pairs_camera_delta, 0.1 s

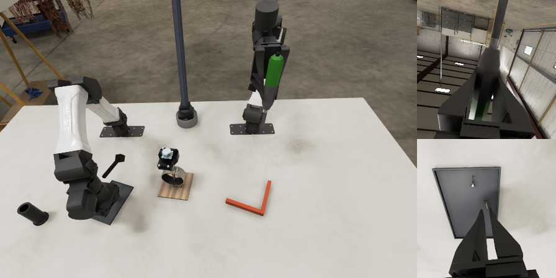R -321 201 751, 3 66 75, 99 9 -12, 11. L 157 -113 560, 0 85 -53, 100 -2 -3, 30. Camera 717, -3 -66 -75

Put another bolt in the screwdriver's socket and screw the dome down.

R: position x=+0 y=+2 z=+1 rotation rx=-0.3 ry=+0.1 rz=+0.0 grip=-1 | L: position x=+0 y=+0 z=+0 grip=-10
